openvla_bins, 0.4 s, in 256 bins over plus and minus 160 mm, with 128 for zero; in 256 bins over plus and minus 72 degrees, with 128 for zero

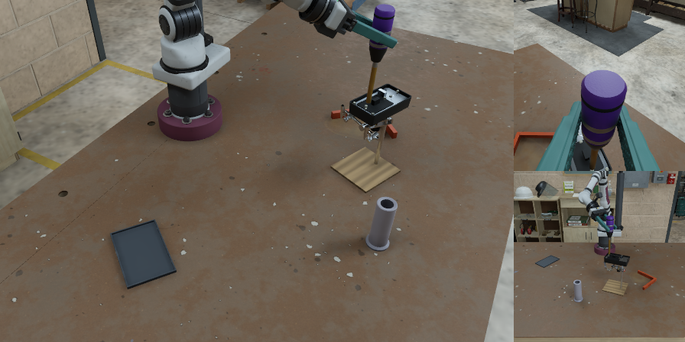R 240 -254 914, 87 24 43, 18 65 -74, 37. Camera 767, 1 -75 -66

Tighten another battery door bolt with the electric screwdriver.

127 133 132 128 128 128 86
